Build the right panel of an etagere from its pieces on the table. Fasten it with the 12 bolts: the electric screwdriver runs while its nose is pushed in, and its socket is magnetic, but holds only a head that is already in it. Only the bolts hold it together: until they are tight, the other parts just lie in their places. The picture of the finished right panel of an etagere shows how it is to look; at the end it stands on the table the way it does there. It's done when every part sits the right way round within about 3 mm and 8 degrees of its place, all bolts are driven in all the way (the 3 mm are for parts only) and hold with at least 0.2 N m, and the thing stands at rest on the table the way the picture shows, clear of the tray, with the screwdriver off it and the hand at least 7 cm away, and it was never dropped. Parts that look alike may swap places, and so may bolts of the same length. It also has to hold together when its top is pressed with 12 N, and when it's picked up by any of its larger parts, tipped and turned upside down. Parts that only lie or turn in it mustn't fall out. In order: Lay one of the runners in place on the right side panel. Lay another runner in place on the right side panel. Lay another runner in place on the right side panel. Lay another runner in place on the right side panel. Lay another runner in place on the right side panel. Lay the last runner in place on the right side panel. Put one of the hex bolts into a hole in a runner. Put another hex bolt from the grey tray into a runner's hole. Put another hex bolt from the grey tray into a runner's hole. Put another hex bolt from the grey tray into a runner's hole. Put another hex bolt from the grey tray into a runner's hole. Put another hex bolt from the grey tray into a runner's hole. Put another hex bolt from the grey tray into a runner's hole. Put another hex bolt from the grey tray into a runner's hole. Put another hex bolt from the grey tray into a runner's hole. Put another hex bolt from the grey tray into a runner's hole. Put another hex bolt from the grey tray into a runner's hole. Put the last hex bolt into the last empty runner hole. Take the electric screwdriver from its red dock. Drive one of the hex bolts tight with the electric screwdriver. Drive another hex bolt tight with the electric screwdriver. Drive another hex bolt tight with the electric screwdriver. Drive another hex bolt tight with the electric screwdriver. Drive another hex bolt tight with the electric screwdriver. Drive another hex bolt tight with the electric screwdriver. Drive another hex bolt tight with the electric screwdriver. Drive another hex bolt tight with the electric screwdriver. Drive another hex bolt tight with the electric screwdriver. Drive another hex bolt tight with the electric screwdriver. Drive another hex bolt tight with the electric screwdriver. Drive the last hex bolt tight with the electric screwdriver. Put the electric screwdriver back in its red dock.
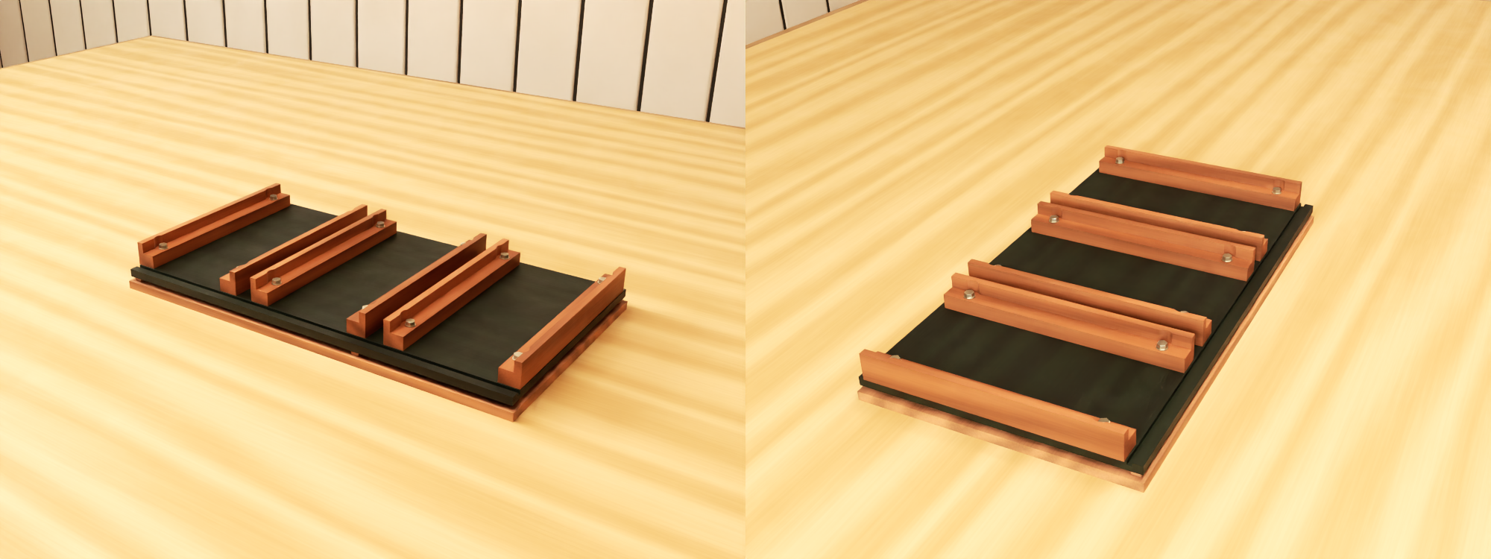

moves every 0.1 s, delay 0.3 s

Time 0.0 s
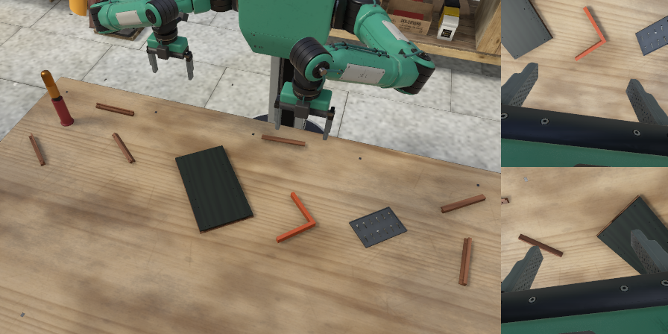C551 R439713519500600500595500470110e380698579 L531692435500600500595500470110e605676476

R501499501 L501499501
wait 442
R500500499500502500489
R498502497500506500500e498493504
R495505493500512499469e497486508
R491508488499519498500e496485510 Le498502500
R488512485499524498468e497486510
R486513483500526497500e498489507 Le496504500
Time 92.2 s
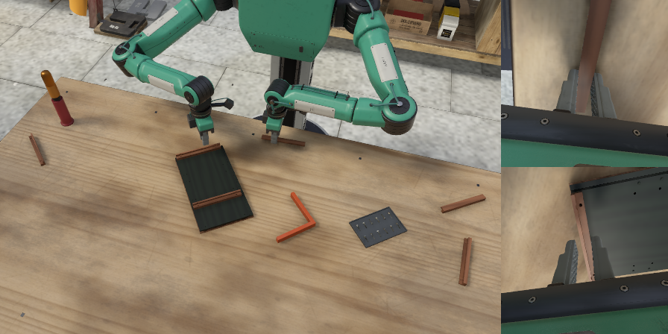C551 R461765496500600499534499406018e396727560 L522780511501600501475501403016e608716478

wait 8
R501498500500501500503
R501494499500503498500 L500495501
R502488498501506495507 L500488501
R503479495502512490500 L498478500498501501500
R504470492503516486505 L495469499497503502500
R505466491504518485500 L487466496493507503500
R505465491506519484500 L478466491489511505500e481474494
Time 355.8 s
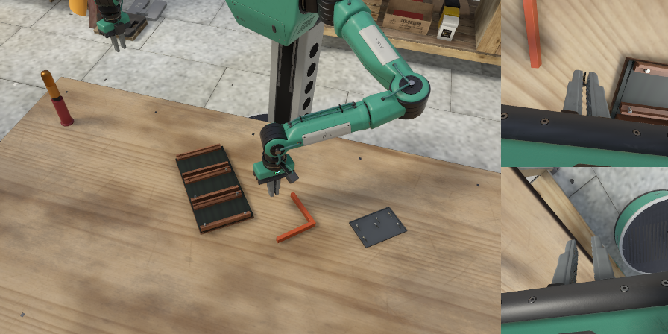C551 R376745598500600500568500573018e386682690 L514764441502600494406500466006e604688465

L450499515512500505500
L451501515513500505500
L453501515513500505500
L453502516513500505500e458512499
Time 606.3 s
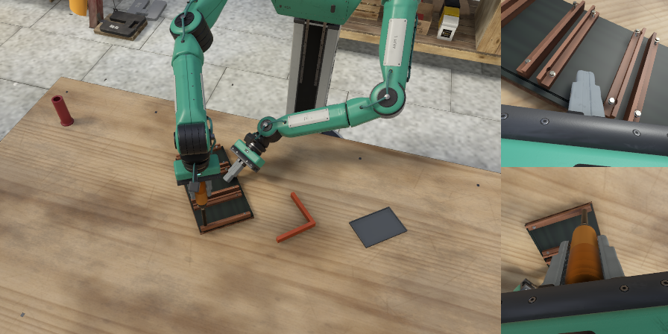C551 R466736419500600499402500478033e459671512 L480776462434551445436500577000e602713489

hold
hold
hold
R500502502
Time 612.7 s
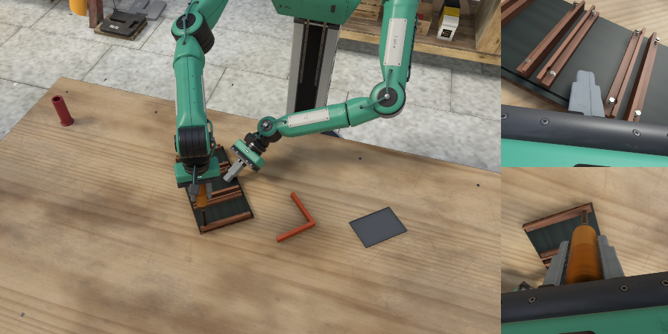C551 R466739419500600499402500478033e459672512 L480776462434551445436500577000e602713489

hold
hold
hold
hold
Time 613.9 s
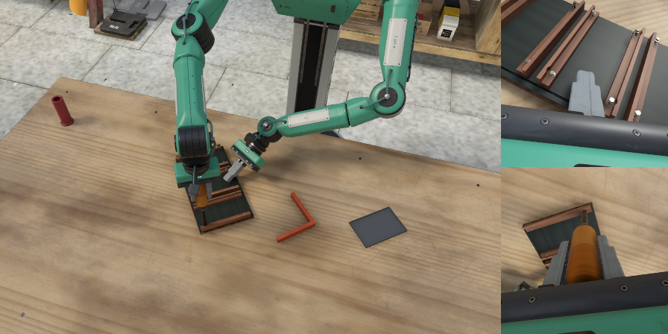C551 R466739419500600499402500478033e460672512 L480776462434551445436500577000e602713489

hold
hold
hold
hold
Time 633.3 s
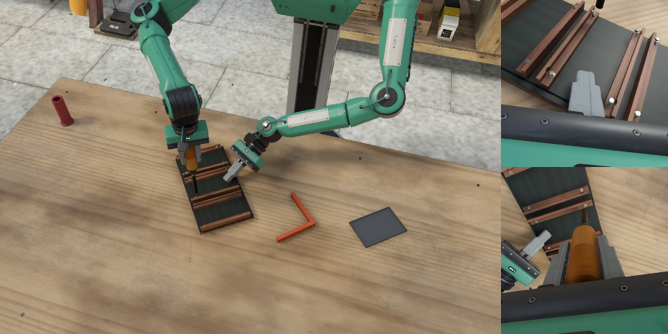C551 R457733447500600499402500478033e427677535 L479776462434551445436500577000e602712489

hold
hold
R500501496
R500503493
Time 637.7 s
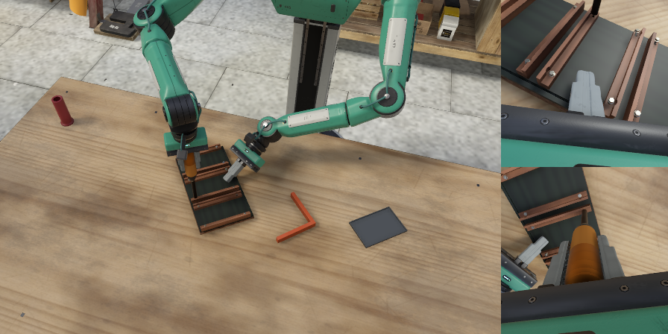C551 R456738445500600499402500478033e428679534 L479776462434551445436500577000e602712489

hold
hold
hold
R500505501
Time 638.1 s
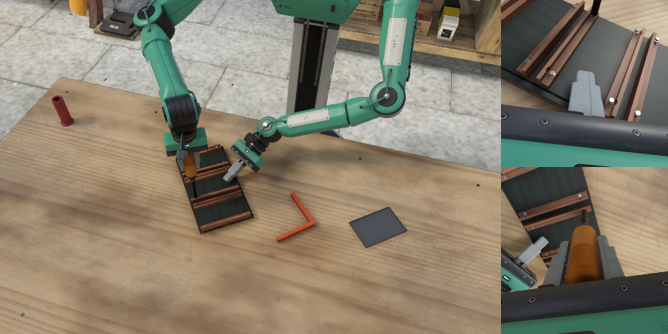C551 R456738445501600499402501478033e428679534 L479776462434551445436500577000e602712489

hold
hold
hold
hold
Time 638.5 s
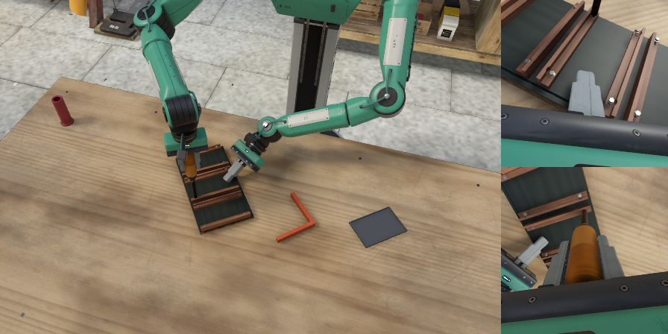C551 R456738445501600499402500478033e428679534 L479776462434551445436500577000e602712489

hold
R500505501
hold
hold
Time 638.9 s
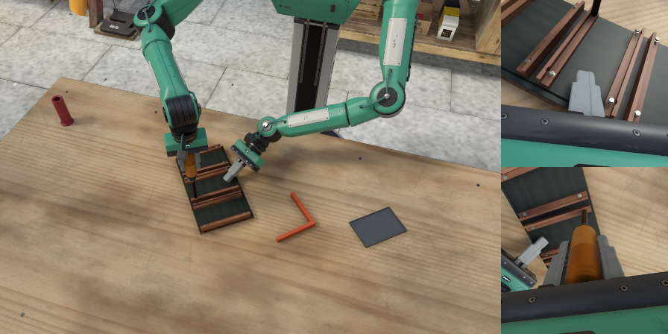C551 R456738445501600499402500478033e428679534 L479776462434551445436500577000e602712489

hold
R500505501
hold
hold
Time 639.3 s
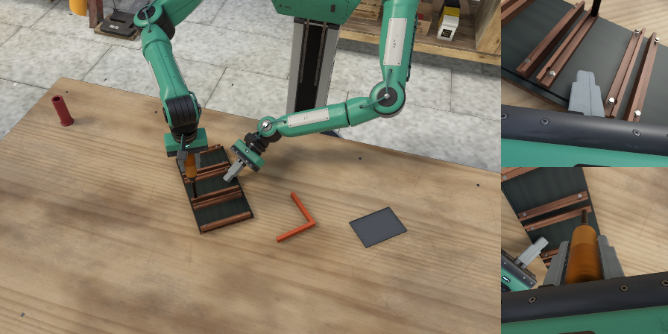C551 R456738445500600499402500478033e428679534 L479776462434551445436500577000e602712489

R500505501
hold
R500505501
hold
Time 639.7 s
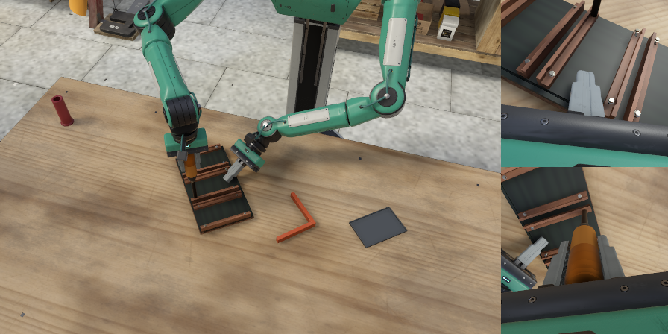C551 R456739445500600499402500478033e428679534 L479776462434551445436500577000e602712489

hold
hold
R500505501
hold
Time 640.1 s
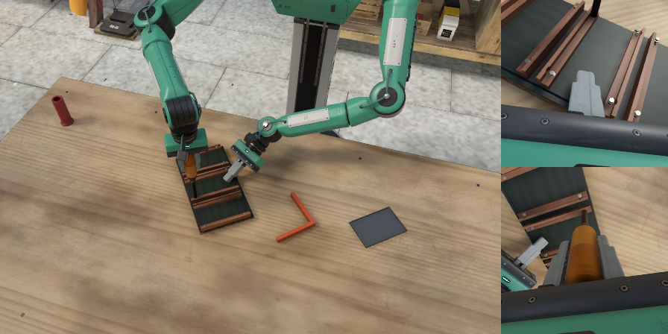C551 R456739445501600499402500478033e429679534 L479776462434551445436500577000e602712489

hold
R500505501
hold
hold
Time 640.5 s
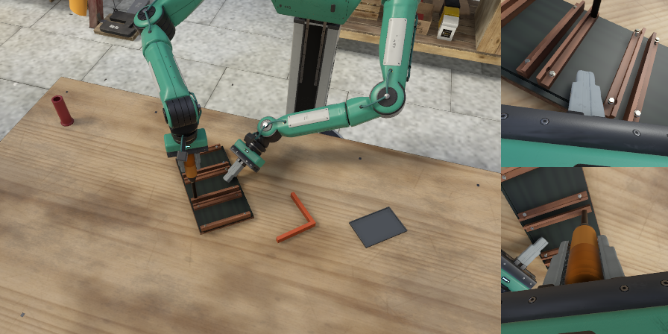C551 R456739445501600499402500478033e429679534 L479776462434551445436500577000e602712489

hold
hold
hold
hold
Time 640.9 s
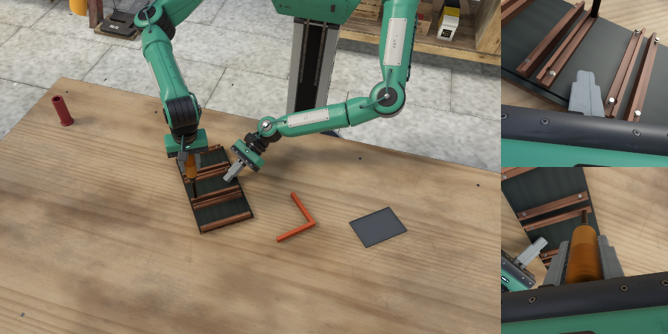C551 R456739445500600499403500477033e429679534 L479776462434551445436500577000e602712489

hold
hold
hold
hold
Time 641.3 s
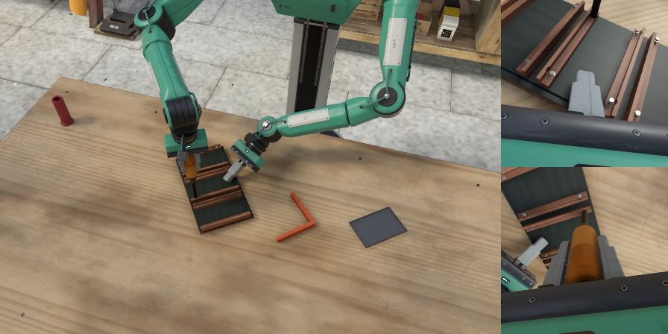C551 R456739445500600499402500478033e429679534 L479776462434551445436500577000e602712489

R500503501
R500500501
R500496501
R500492501
R499488504
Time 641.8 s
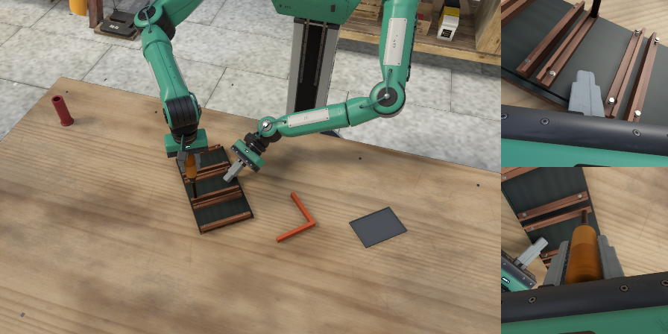C551 R456739445500600499402500478032e429679534 L479776462434551445436500577000e602712489

R498484509
R495487520
R490490532
R488493535
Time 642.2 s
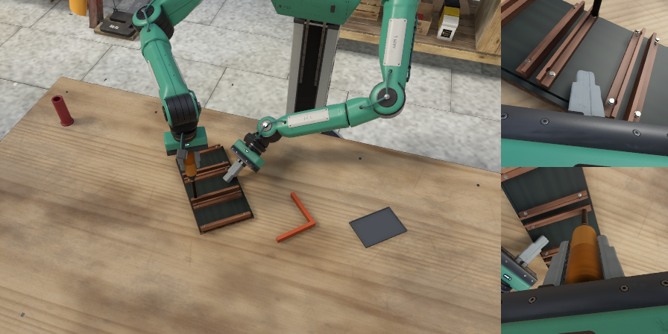C551 R456736445500600499402500478033e427678535 L479776462434551445436500577000e602712489

R491496531
R495499524
R497500515
R499500507
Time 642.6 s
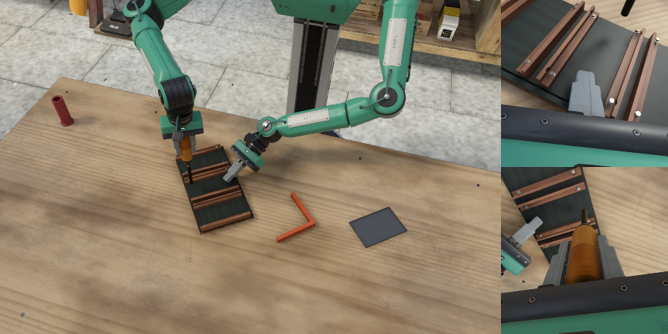C551 R452732457500600499402500478033e419677544 L479776462434551445436500577000e602712489

hold
hold
hold
hold
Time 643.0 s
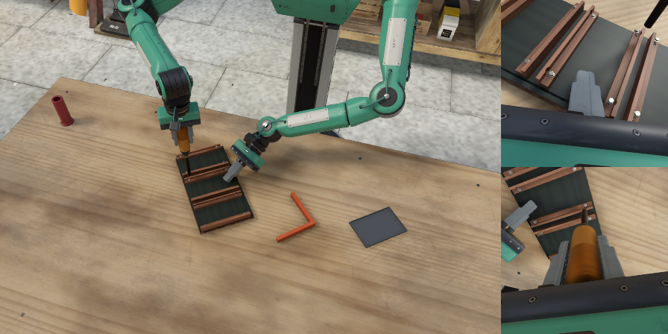C551 R450732464500600499402500478033e414677550 L479776462434551445436500577000e602712489

hold
hold
hold
hold
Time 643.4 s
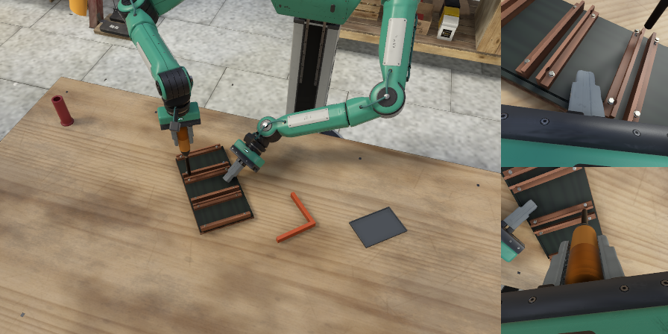C551 R450732464500600499402500478033e414677550 L479776462434551445436500577000e602712489

hold
hold
hold
hold
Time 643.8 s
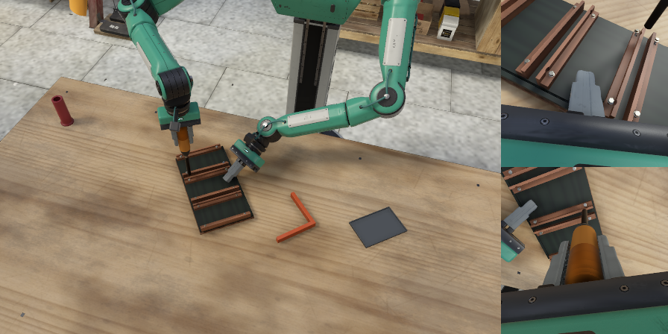C551 R450732464500600499402500478033e414677550 L479776462434551445436500577000e602712489

hold
hold
hold
hold
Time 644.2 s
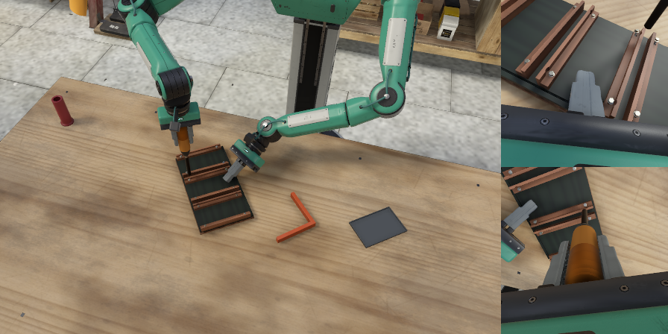C551 R450732464500600499402500478033e414677550 L479776462434551445436500577000e602712489

hold
hold
hold
hold
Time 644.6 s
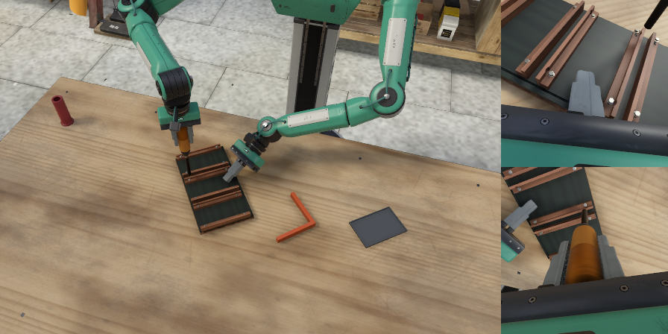C551 R450732464500600499402500478033e414677550 L479776462434551445436500577000e602712489

hold
hold
hold
hold
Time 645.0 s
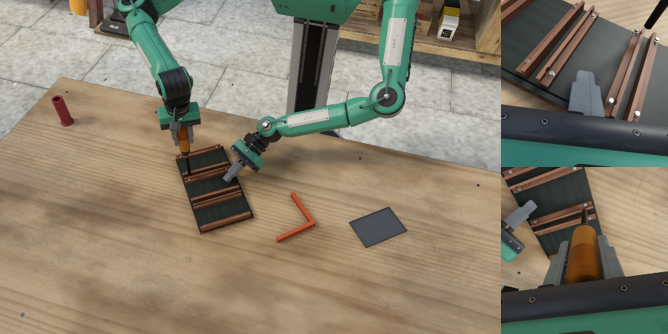C551 R450732464500600499402500478033e414677550 L479776462434551445436500577000e602712489

hold
hold
hold
hold
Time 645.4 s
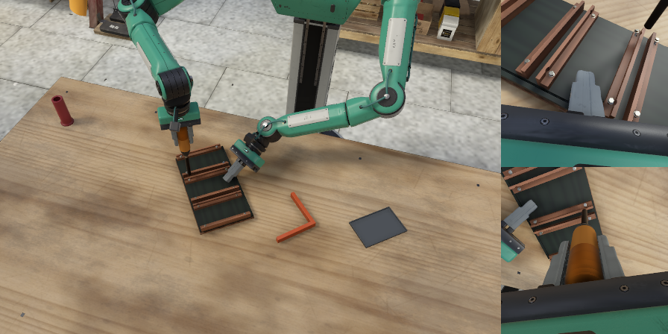C551 R450732464500600499402500478033e414677550 L479776462434551445436500577000e602712489

hold
hold
hold
hold
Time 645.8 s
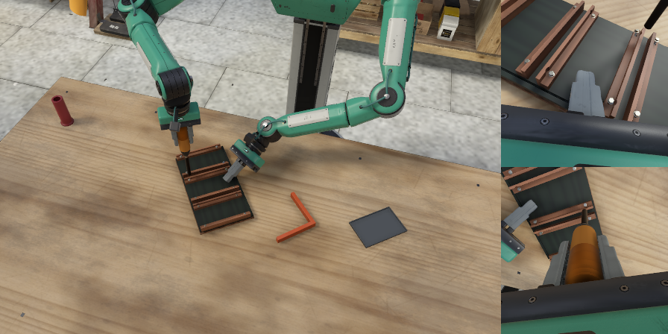C551 R450732464500600499402500478033e414677550 L479776462434551445436500577000e602712489

hold
hold
hold
hold
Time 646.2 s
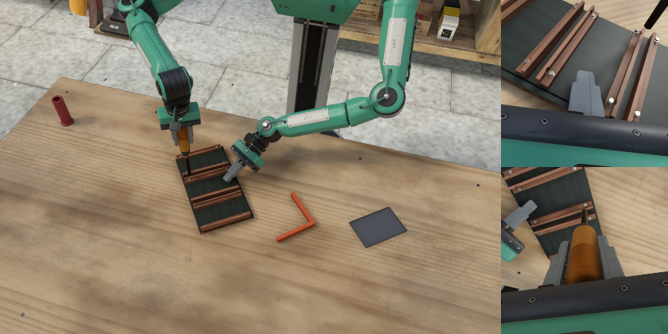C551 R450732464500600499402500478033e414677550 L479776462434551445436500577000e602712489

hold
hold
hold
R500499500
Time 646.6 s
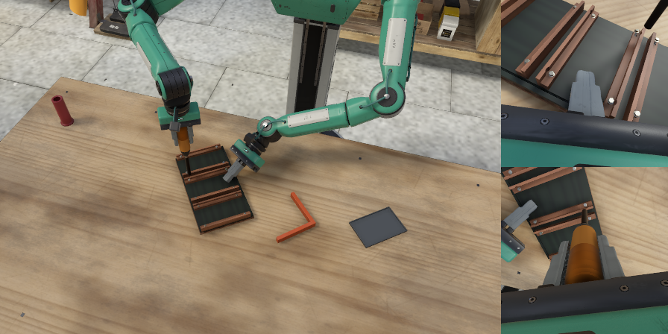C551 R450732464500600499402500478033e414677550 L479776462434551445436500577000e602712489

R500501496
R499503492
R500504493
R500504497
R500503500
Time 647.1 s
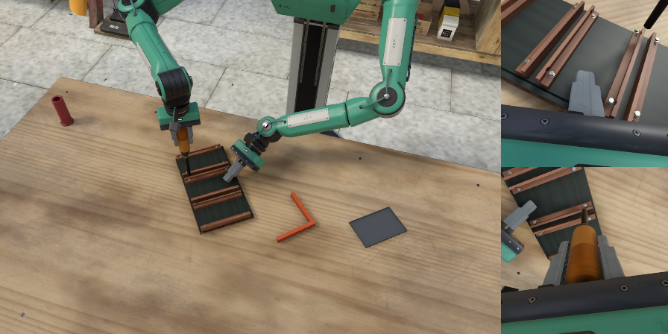C551 R450733464500600499402500478033e415677550 L479776462434551445436500577000e602712489

R500502501
R501502501
R501502502
R501501502
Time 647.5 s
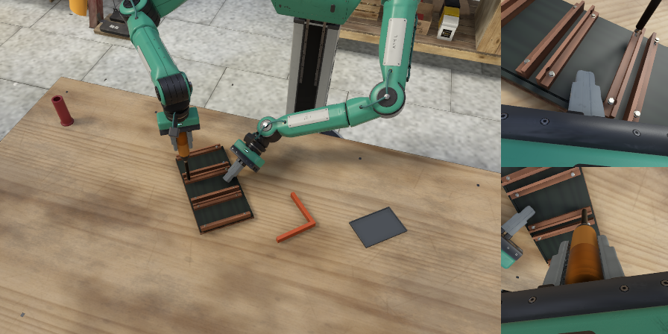C551 R450735462500600499402500478033e416678549 L479776462434551445436500577000e602712489

hold
R500501501
hold
hold
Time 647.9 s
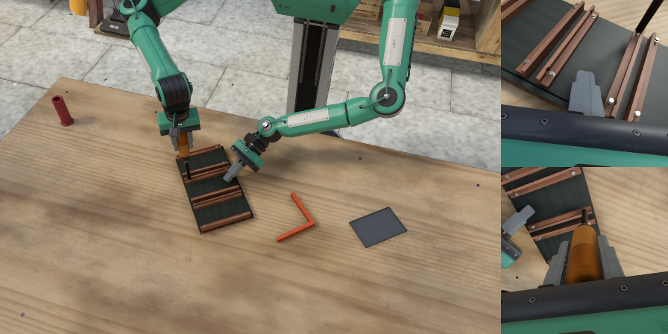C551 R450736462500600499402500478033e416678549 L479776462434551445436500577000e602712489

hold
hold
hold
hold
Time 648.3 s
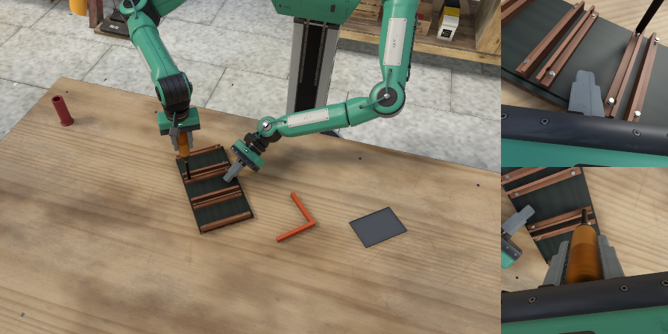C551 R450736462501600499402500478033e415679549 L479776462434551445436500577000e602712489

R501502500
hold
R500503501
R500504501
R500505501
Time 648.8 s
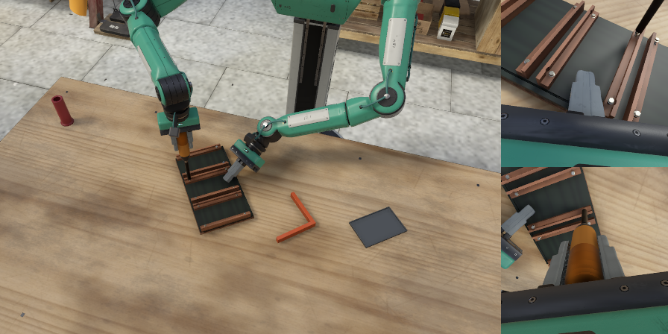C551 R450736462501600499402500478033e415679549 L479776462434551445436500577000e602712489

R500506500
R500505500
R500504501
R500505501
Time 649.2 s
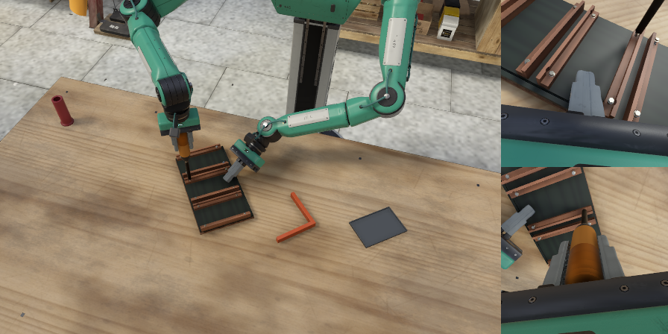C551 R450737462501600499402500478033e415679549 L479776462434551445436500577000e602712489

hold
R500505500
hold
hold
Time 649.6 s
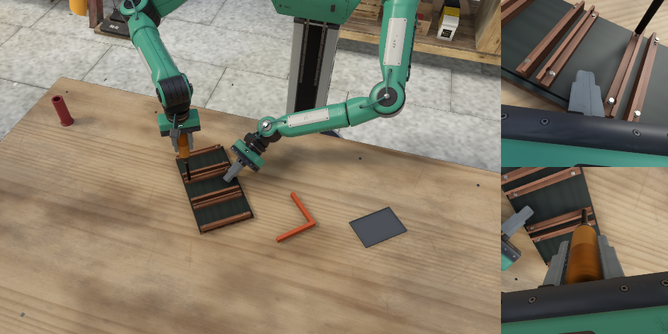C551 R450737462501600499402500478033e416679550 L479776462434551445436500577000e602712489

hold
hold
hold
hold
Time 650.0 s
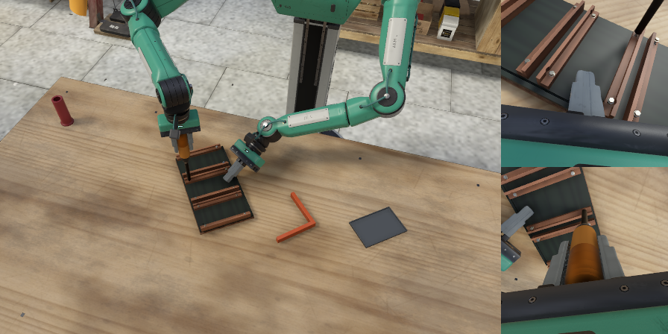C551 R450738462501600499402500478033e416679549 L479776462434551445436500577000e602712489

R501504501
hold
hold
R500505501
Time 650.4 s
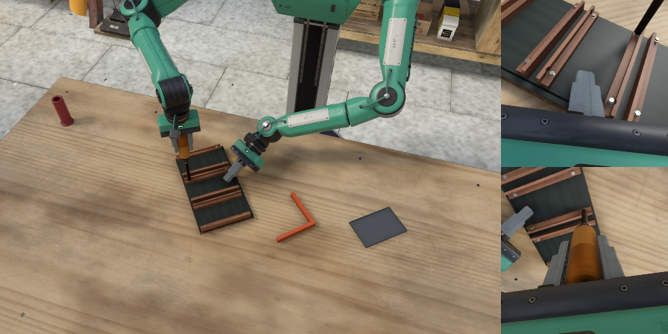C551 R450738462501600499402500478033e416679549 L479776462434551445436500577000e602712489

hold
R500505501
hold
R500505501
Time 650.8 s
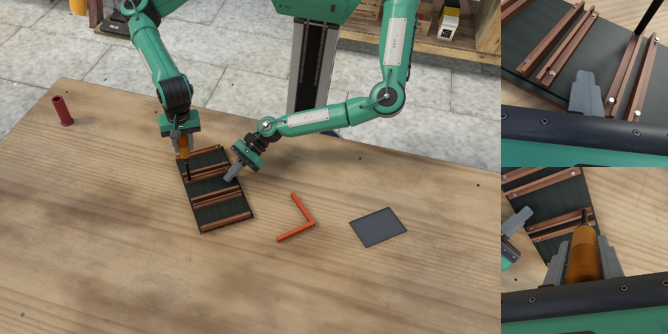C551 R450738462500600499402500478033e416679549 L479776462434551445436500577000e602712489

R500506501
hold
hold
hold
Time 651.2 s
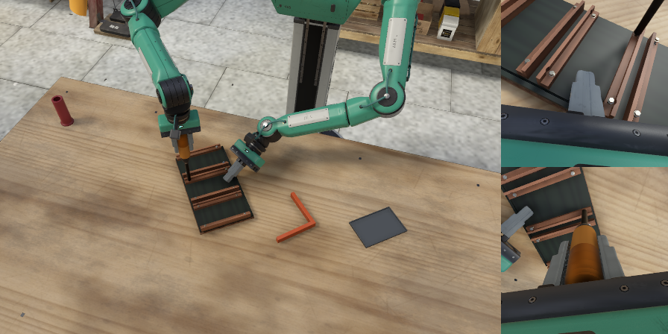C551 R450738462500600499402500478033e416680549 L479776462434551445436500577000e602712489

hold
hold
hold
hold
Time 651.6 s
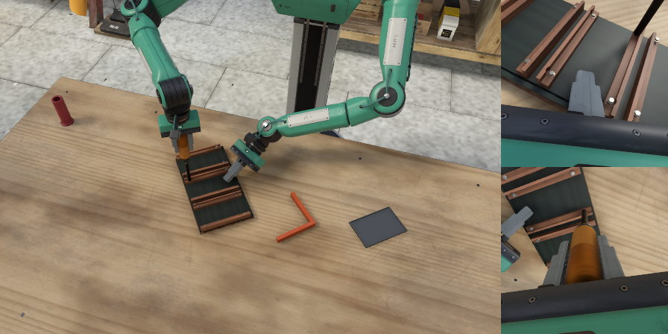C551 R450738462500600499402500478033e416680549 L479776462434551445436500577000e602712489

R500505501
hold
hold
R500505501
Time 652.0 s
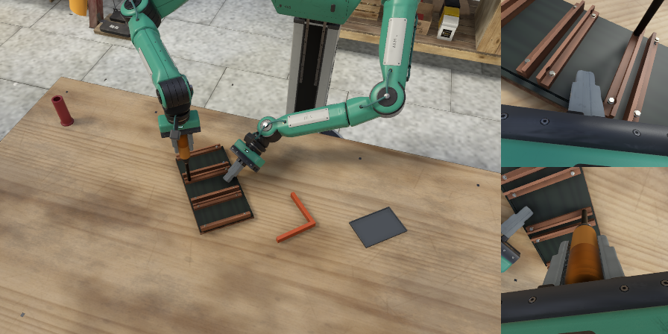C551 R450738462500600499402500478033e416680550 L479776462434551445436500577000e602712489

hold
hold
R500505501
R501505501
